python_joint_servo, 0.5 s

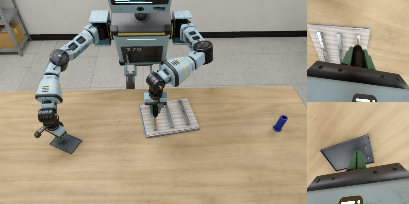R joints 117 39 -121 45 -67 67 33, 629 -462 780, 0 0 -100, -52 -85 0, 2. L joints 128 16 -103 77 102 -83 60, 567 65 928, -1 1 -100, 0 -100 -1, 29. Torso joints 390. Base. Camera 1385 19 1871, -68 3 -73, 4 100 0
right.servo_j([2.034, 0.686, -2.116, 0.790, -1.168, 1.161, 0.575])
right.gripper.move(0.002)
left.servo_j([2.231, 0.274, -1.790, 1.350, 1.778, -1.449, 1.048])
left.gripper.move(0.029)
torso.move(0.390)
base.move(0.000, 0.000, 0.000)

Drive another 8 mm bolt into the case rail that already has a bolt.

right.servo_j([2.157, 0.844, -2.007, 1.177, -1.162, 1.194, 0.212])
right.gripper.move(0.000)
left.servo_j([2.226, 0.275, -1.794, 1.351, 1.772, -1.442, 1.050])
left.gripper.move(0.000)
